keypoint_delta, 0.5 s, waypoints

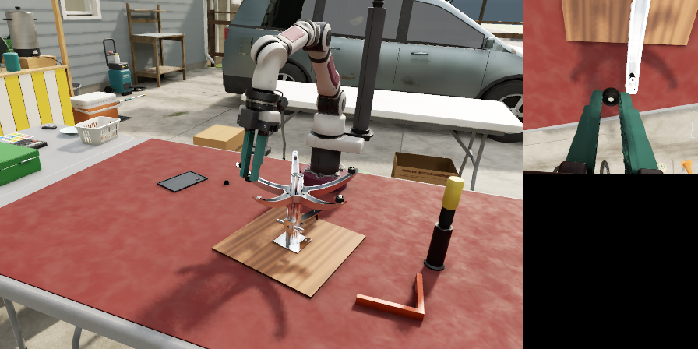R -17 317 729, -14 98 -15, 77 1 -64, 18. Camera 557, 1 40 92, 100 -3 0

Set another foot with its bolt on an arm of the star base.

R516510480508500493496499504
